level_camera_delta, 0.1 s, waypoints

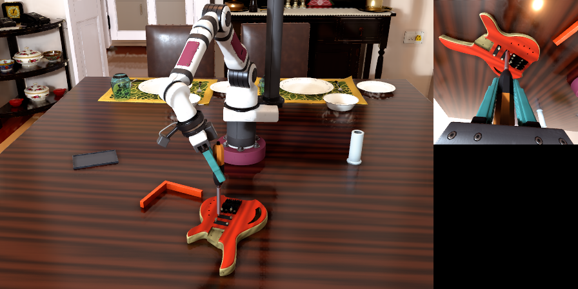R 3 553 1010, 42 90 5, -12 0 99, 27. Camera 1467, 0 42 91, 100 1 0

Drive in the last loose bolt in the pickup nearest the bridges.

R501503500500499501490
